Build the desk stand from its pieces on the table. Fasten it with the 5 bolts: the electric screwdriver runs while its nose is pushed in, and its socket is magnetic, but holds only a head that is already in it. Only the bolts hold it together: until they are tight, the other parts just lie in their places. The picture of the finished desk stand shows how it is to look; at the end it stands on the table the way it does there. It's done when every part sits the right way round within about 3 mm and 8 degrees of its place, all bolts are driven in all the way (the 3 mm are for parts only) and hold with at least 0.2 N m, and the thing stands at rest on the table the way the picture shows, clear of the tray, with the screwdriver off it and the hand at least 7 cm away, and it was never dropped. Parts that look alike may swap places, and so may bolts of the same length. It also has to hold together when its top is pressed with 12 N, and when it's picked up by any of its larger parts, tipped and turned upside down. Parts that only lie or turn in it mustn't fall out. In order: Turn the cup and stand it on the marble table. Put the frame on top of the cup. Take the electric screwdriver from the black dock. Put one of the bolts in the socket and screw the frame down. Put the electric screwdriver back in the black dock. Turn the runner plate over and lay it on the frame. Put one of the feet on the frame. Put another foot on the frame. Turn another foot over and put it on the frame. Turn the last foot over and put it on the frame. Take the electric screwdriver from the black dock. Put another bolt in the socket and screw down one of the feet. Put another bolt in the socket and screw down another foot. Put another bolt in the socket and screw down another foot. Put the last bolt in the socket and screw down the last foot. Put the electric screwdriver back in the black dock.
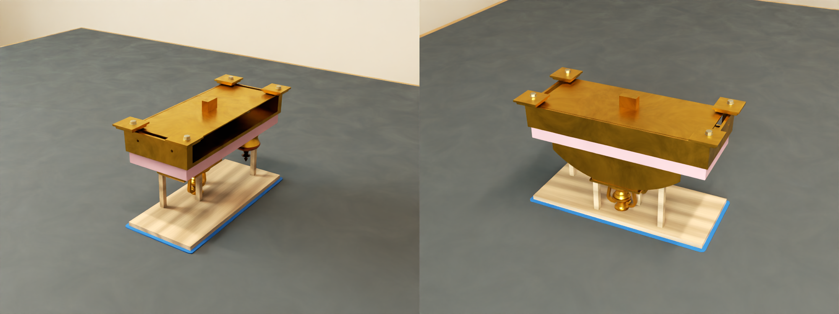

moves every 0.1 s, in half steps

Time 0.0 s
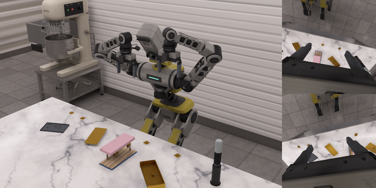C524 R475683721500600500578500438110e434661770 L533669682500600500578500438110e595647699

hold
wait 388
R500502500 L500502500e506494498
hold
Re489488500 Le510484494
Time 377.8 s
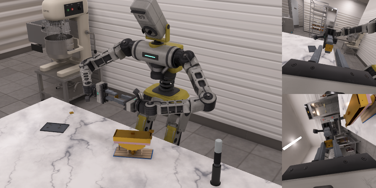C524 R463698675578500437500600500025e409691780 L464698674423501564564500577044e579691645

L484500513
L490502506500498500500
hold
L498500501
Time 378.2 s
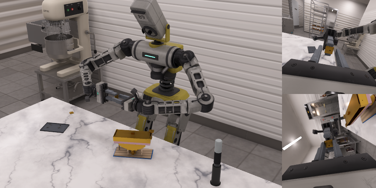C524 R463698675578500437500600500025e409691780 L462698676422500563563500578044e577692645

L498500501
L498500501500500500460
L500500500500500500460
L502500499500500500462
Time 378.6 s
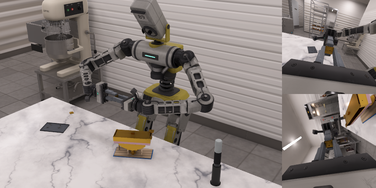C524 R462698675578500437500600500025e409691780 L462698676422500563563500578025e576692645

hold
hold
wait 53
R501500502500500500519
hold
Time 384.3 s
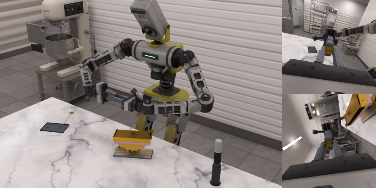C524 R463698675578500437500600500040e409691780 L462698676422500563563500578025e576692645

hold
hold
R496500501
R491500506
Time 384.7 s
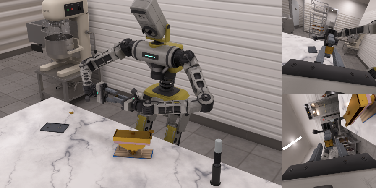C524 R462698675578500437500600500044e409690781 L462698675422500563563500578025e577692645

R487502510
R480502515 L505500496
R477500518 L510500492
R483500516 L511500489
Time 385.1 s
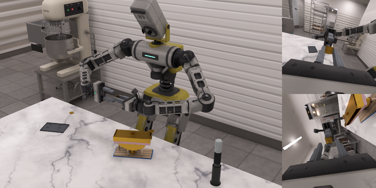C524 R458698679578500437500600500044e408690784 L463698674422500563563500578025e578692645

R487498512 L509502490499500496500
R493492505 L504508490496500489500
R499488503 L500516489491500478500
R500488500 L499524481487500462500
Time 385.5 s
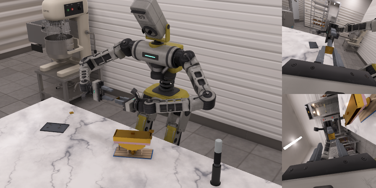C524 R457696680578500437500600500044e408688786 L464700672423512563563495578025e578688643

R500492500 L498530475482498451500
R500496500 L496532469478494446500
L498534468478492444500e464408474
L500534468478490444500
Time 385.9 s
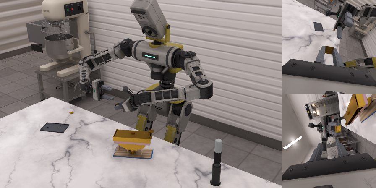C524 R457695680578500437500600500044e408688786 L463708665433551555555484582025e573671637

L501534465476490445500
R500498500 L500532463474488446500
L503532464472484447500
L505530464472484447500
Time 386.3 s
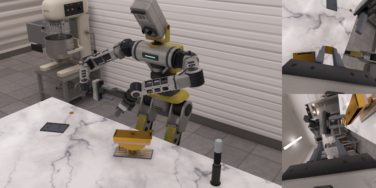C524 R457695680578500437500600500044e408688786 L464715657456582536539482590025e560655635

L504528462470482447500
L504526462469482450500
L503524464469482454500
L504522468471484460500e419466530
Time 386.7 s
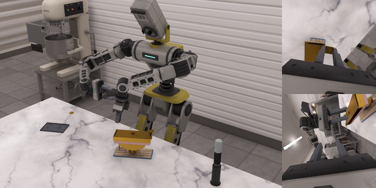C524 R457695680578500437500600500044e408688786 L465720649486598511521492597025e543644639

L503518475476486467500
L502518484485492478500
L501518491491496488500
L500516496
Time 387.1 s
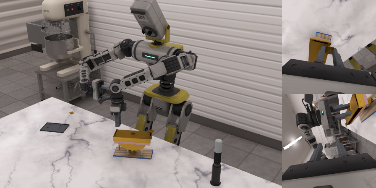C524 R457695680578500437500600500044e408688786 L465724646500600500515500599025e532642644

L500510500
L501506502
L501504502
hold
